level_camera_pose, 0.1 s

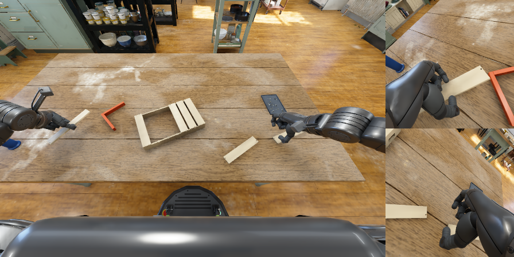R 349 466 273, -6 100 -4, -10 4 99, 29, tips 16 17 107, 16 77 108, 6 44 74, -10 41 65, -21 40 58. L -538 480 320, 25 95 16, 84 -13 -53, 20, tips 17 -22 107, 17 -70 108, 6 -45 63, -10 -43 56, -22 -42 51. Base. Head 0 53. Camera 1321, 0 85 53, 100 0 0
R587617318494600496490504599029t500500500i500500500m500500500r500500500l500500500 L366620330525595516584487447020t500500500i500500500m500500500r500500500l500500500 B500500500 E500500

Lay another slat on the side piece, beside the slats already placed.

R578620316492599495474503596030t500499500i500501500r500500501l500500502 L375617330529594518574489434005t500493497i501509497r500500501
